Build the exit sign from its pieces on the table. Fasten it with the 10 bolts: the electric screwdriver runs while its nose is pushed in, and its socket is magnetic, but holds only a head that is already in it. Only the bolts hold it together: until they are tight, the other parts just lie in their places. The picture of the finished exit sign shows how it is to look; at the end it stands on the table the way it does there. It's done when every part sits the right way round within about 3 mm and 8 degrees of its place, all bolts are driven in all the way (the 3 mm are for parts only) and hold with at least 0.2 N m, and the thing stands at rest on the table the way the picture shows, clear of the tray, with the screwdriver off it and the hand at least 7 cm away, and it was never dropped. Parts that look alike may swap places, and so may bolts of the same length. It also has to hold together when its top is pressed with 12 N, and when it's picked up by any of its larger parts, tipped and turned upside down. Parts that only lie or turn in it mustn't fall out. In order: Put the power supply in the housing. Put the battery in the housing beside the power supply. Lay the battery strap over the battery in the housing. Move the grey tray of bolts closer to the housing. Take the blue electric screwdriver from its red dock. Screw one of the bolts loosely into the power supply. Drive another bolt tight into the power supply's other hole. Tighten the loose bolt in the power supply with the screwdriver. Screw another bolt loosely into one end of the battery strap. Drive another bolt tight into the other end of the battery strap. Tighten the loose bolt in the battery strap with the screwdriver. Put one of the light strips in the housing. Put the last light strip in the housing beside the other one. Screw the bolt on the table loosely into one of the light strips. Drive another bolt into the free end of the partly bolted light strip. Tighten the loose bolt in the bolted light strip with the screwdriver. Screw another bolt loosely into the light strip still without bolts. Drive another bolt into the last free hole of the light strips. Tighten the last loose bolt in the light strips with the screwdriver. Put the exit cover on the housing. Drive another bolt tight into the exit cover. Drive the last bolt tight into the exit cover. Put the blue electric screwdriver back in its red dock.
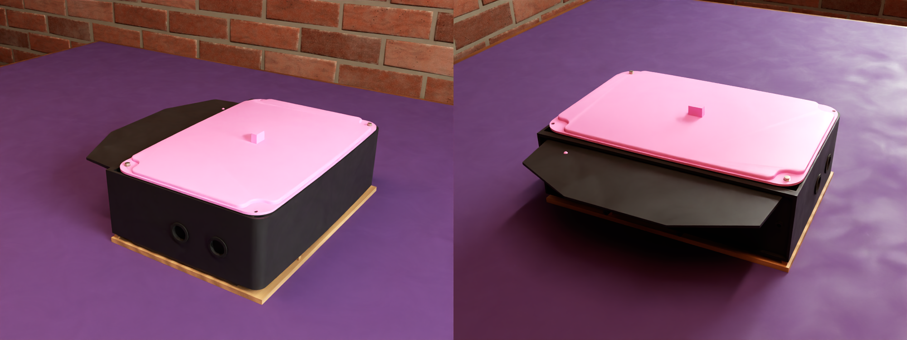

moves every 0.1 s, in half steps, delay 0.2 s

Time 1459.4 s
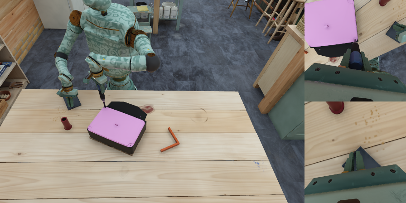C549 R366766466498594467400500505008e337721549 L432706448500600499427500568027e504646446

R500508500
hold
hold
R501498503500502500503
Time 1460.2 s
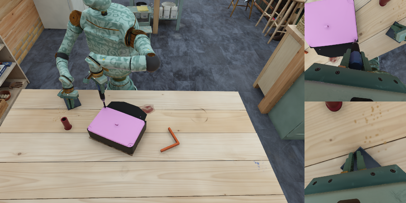C549 R366768466498594467400500506010e337721549 L432706448500600499427500568027e504646446

hold
hold
hold
R502498501
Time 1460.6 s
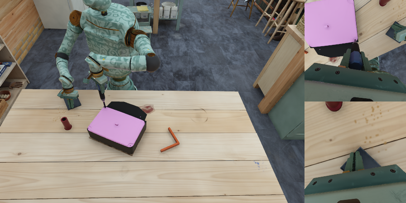C549 R366768466498594467400500506005e337721549 L432706448500600499427500568027e504646446

hold
hold
hold
hold
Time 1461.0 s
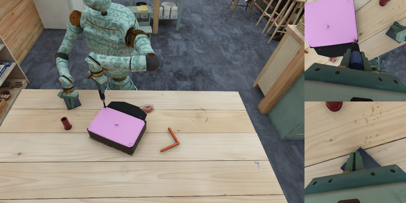C549 R366768466498594467400500506005e337721549 L432706448500600499427500568027e504646446

hold
hold
hold
hold
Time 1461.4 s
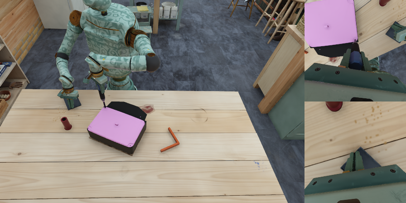C549 R366768466498594467400500506005e337721549 L432706448500600499427500568027e504646446

R500500504
R500500509
R499500511
R501498512
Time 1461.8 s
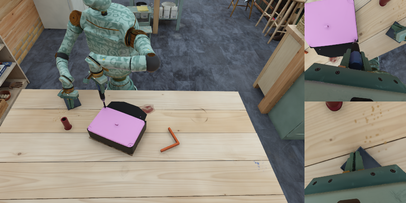C549 R366768467498594467400500506005e337721550 L432706448500600499427500568027e504646446

R501498512
R500500513
R500502509
R498506504
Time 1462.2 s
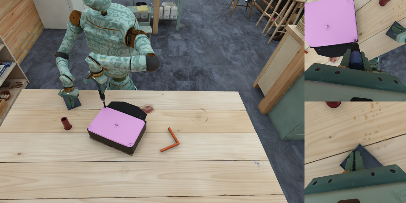C549 R366768469498594467400500506005e336722552 L432706448500600499427500568027e504646446

R500506500
R500504500
R500502500500500500497
hold
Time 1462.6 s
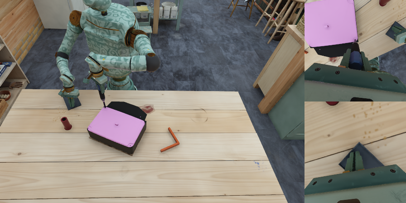C549 R366769470498594467400500506003e336722552 L432706448500600499427500568027e504646446

hold
hold
hold
R500502500500500500504
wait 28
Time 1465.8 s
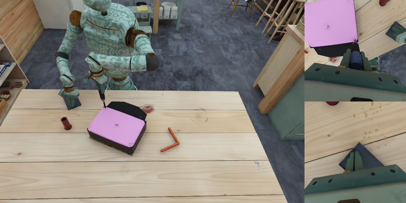C549 R366769470498594467400500506002e336722552 L432706448500600499427500568027e504646446

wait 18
R500498500 L499496502
R500484500498502499500 L499488502
R504470495498510490500 L497476501500504500500
R514464485497530474500 L490458497500512500500
R523464476495548460500 L476452495500528500500
R525468472496554454500 L455464491500554500500
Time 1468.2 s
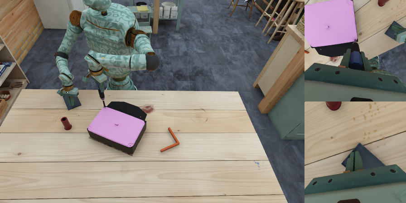C549 R368763467505593465403513522002e337722552 L430700448500600500432500573027e503644446

R525472472500554451500 L439478488500572500500
R526474470505554449500 L433482487500578500500
R527474469507554450500 L433482487499578502500e432522489
R528472471510552449500 L435482488499578502500
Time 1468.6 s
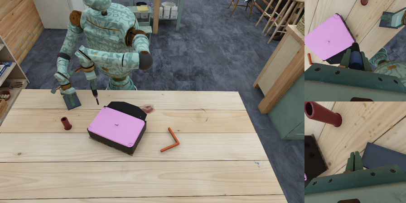C549 R373757461521589460427542554002e341724550 L418695445500600501472499596027e491644444

R525472472512550448500 L436482486500578500500
R523472471515548447500 L434482485500578500500
R522472473518546446500 L434484485501578503500
R525470472522546446500 L436482486501578503500
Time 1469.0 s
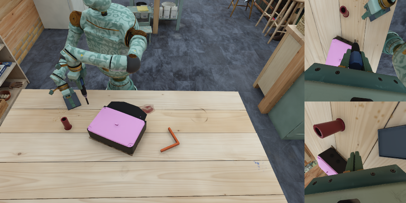C549 R378751454539581456473556579002e346725547 L403692442500600502531499595027e475648443

R525470472524544447500 L444482488499572502500
R524470474526542446500 L455486491499558502500
R524470474529538445500 L470490494499538502500
R524468474534536445500 L486494497
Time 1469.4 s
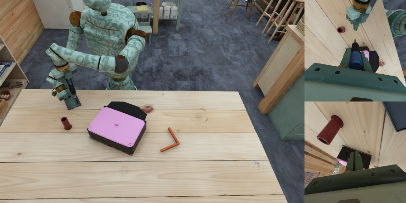C549 R383745448555569454524540588002e350725543 L390689440500600503575498566027e461651446

R521470475531532451500 L497498501500504500500
R516478481526524461500 L502498501
R511484487518514473500
hold
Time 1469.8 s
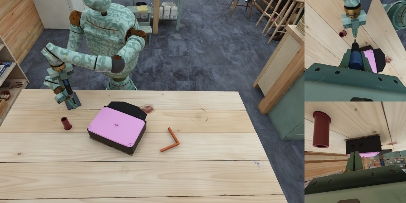C549 R388739442568557453553506584002e353724539 L388688440500600503580499559027e459652446

R502498501501502498500
hold
hold
R500498500
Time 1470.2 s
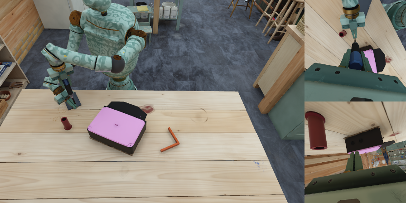C549 R388738441570554453556500583002e353724538 L388688440500600503580499560027e459652446

hold
hold
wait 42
L499502502
L499512502
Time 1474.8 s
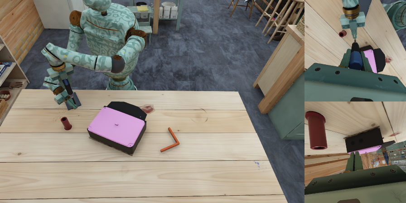C549 R388738441570555453556500583002e353724538 L388688440500600503580499560027e459652446

L497522501e498526499
L497526501
L499522502
L501514503
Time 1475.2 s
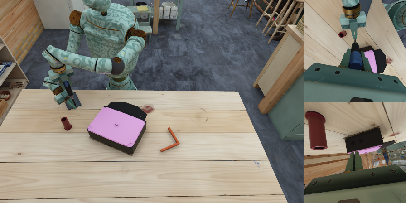C549 R388738441570555453556500583002e353723538 L387694440500600503580499560027e458656446

L501506503
L501502503
L501500503500510500500
L500500500500526500500
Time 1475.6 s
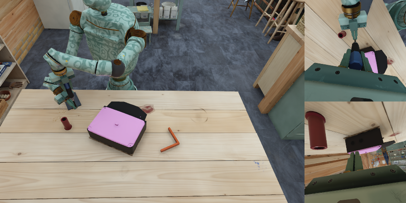C549 R388738441570555453556500583002e353723538 L388696440500600503580499560027e458658446

L499500502500534500500
L499498502500536500500
L499498502499536502500
L501498503499536502500
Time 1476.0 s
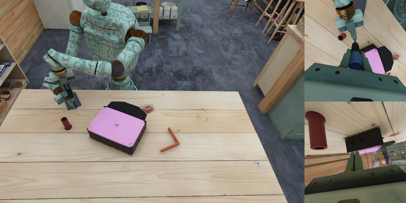C549 R388738441570555453556500583002e353723538 L387696440500600503592499540027e457660446

L501498503500536500500
L500500500500536500500
L500500500500516500500e500496500
L501498503500488500500
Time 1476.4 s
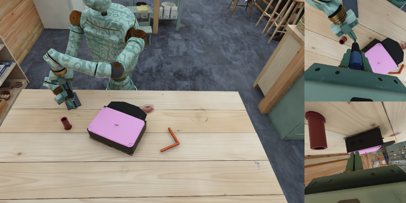C549 R388738441569555453556500583002e353723538 L387696440500600503599500511027e457662447

L502498501500482500500
L502498501500490500500
hold
hold
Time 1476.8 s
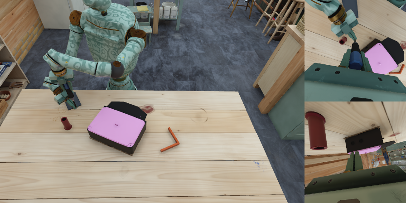C549 R388738441569555453556500583002e353723538 L387696440500600503598499521027e457661446

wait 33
L501498503498492499500
L502498501498478499500
L502498501500466500500
L502498501500464500500
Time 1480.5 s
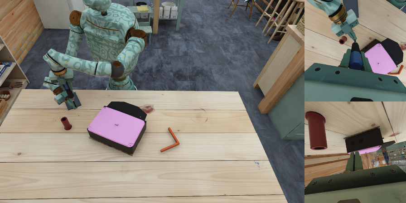C549 R388738441569555453556500583002e353723538 L387696440500600502596499528027e458660446

L502498501500464500500
L502498501500464500500
L502498501500464500500
L502498501500464500500
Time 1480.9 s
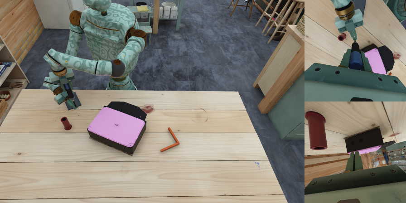C549 R388738441569555453556500583002e353723538 L387696440499600503584499554027e459657446

L502498501500464500500
L502498501500464500500
L502498501500464500500
L501498503500464500500
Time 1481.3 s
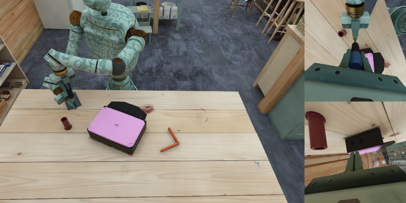C549 R388738441569555453556500583002e353723538 L388696439499600503566499575027e460654446

L501498503500464500500
L502498501500464500500
hold
L501498503500508500500
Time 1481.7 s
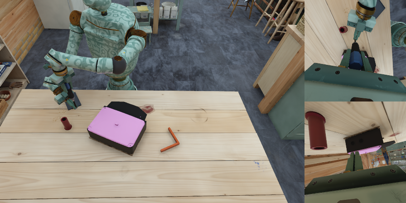C549 R388738441569555453556500583002e353723538 L388696439498600502546498589027e461652446

L501498503500518500500
hold
L499498502500504500500
hold
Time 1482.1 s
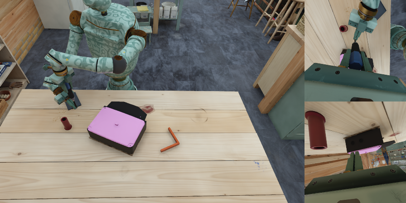C549 R388738441570554453556500583002e353723538 L388696439499600503548498588027e461652446

hold
hold
L502496501499500502500
hold
hold
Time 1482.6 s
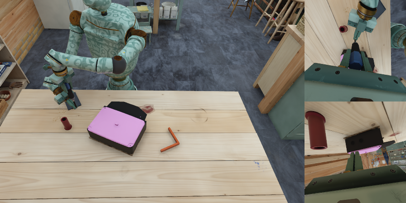C549 R388738441570554453556500583002e353723538 L388697439499600503549498587027e461652446

hold
hold
hold
hold
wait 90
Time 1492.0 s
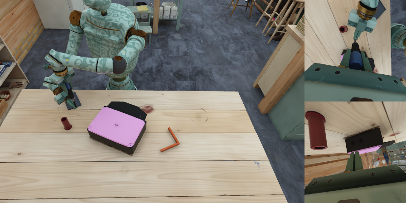C549 R388738441570554453556500583002e353723538 L388697439498600503549498587027e461653446

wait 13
R501500503500500500514
R501500503500500500507
hold
R500498500
hold
hold
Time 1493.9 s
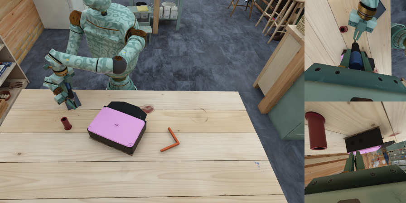C549 R388738441570554453556500583008e353723538 L388696439498600502549499587027e461652446

L501494503
L501486503
R498494504 L508480497500496500500
R488488510e497502505 L530478484500486500500
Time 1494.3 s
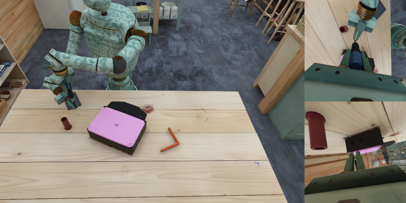C549 R388738441570554453556500583008e353723538 L388695439498600502549499587027e461652446

R472482522498498504500 L556482467500476500500
R454476535495492511500 L577494453500470500500
R440476549489486522500 L587502445500464500500
R429482563483474534500 L590506444501462498500
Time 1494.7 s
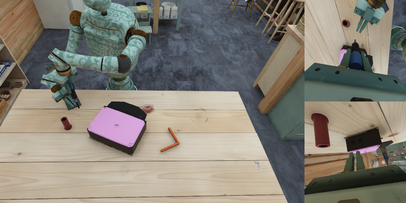C549 R380734447568557454553506585008e349723541 L402693431498600502531499595027e472649444

R424488574480464546504e436484540 L589504446501462498500
R420490577480460550500 L589500446498462499500
R420492577481458548500 L592500445498462499500
R417492577484454546500e439470543 L590502444500464500500
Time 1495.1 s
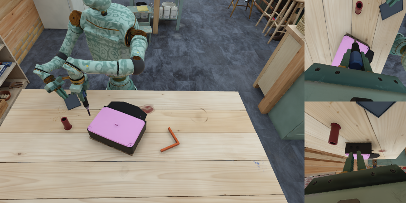C549 R366732461558570460528529591012e335720550 L419694419498600501505499600027e488650443

R416492577487452545504 L589504441500462500500
R414490576487450545500 L587504440499462497500
R416490577490448542500e449462544 L585504441499462497500
R413490577493446541500 L585502441500462500500
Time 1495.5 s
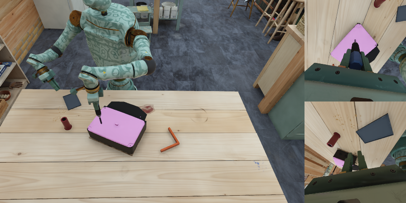C549 R346730480542586470478542588016e322713561 L441696404498600501473499596027e501651444

R414490576496446540503e458460544 L586502442499464502500
R414490576499444538500 L590500444498464499500
R414488576502442537500e468460542 L591500442498462499500
R411484577503442535500 L588500443498462499500
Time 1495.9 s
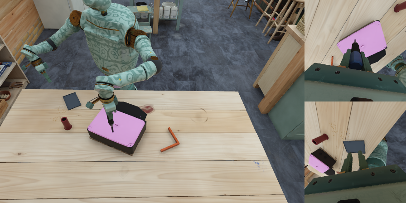C549 R329728495528594480439533572019e313705571 L458697393498600500450499587027e508652446

R413484577506440532504 L583502449498466499500
R416484577510440529500 L565500463498472499500
R423484571511446528500e477450547 L543498476498482499500
R438488559512456521500 L519498489498492499500
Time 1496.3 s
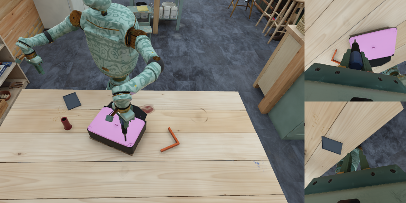C549 R311725511510599492408512538023e308696582 L476697381498600499430499571027e510652447

R457492541509470513500
R480496519504486506500e495482515
R496498507501496503504 L499496502
R501498503
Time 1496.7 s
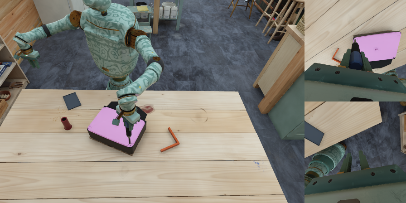C549 R301723520500600499401500516023e306690588 L478698380498600498427500568027e509652447

R499500502502502501497
R500500500
R502500501500500500500
hold
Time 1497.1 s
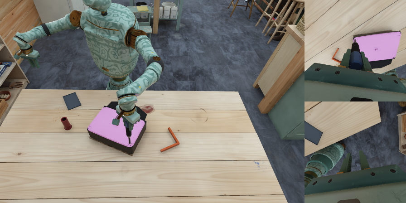C549 R301723520499600500401500516024e305689588 L478697380498600499427500568027e509652447

R499498502
hold
hold
hold
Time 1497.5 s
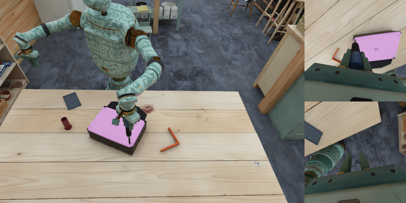C549 R301723520500600500401500516024e305689589 L478697380498600499427500568027e509652447

hold
hold
hold
hold
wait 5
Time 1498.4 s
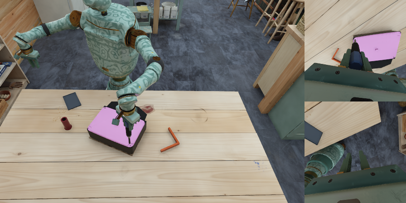C549 R301723520500600500401500516024e305689589 L478697380498600499427500568027e509652447

hold
hold
hold
hold
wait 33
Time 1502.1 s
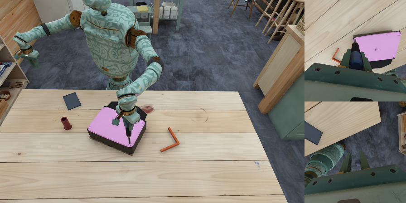C549 R301723520500600500401500516024e305689589 L478697380498600499427500568027e509652447

hold
hold
hold
hold
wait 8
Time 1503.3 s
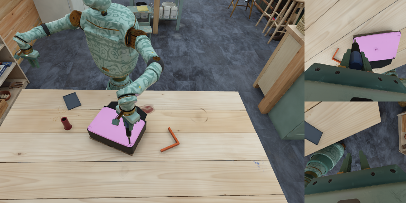C549 R301723520500600500401500516024e305689589 L478697380498600499427500568027e509652447

hold
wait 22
L501498503
L501508503
L502518505
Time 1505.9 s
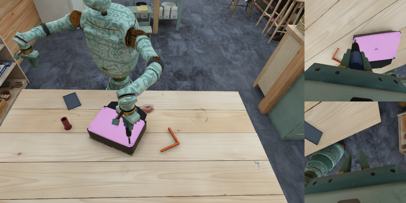C549 R301723520500600500401500516024e305689589 L478698380498600498427500568027e510652447

L504522506
L504520506
L502516505
L501508503
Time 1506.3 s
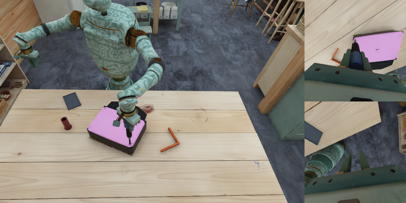C549 R301723520500600500401500516024e305689589 L479703381498600498427500568027e512655447

L501504503
hold
hold
hold
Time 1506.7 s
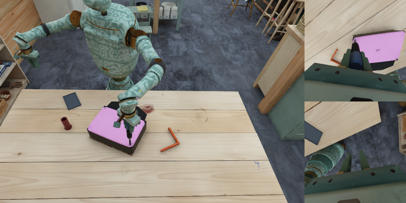C549 R301723520500600500401500516024e305689589 L479704381498600498427500568027e512656447

L499498502
hold
hold
hold
hold
